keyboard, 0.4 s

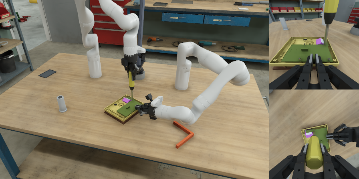R -23 601 1047, 2 100 0, 61 -1 -79, 30. L 18 762 955, -73 30 62, 65 1 76, 7. Camera 812, -1 55 83, 100 1 0

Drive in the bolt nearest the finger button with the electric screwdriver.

R> r7 x10 L> r1 x2
